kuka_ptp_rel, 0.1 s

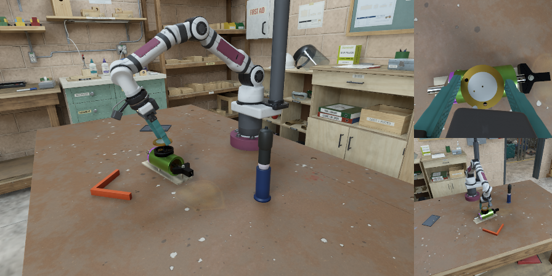R joints -2 50 70 -30 102 151, 404 23 122, -42 0 -91, 0 100 0, 65. Camera 679 774 408, -48 -80 -35, -85 52 -3

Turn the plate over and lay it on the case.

PTP_REL {A1 -0.05, A2 0.13, A3 0.37, A4 0.32, A5 -0.68, A6 0.33}
GRIP(54.7)
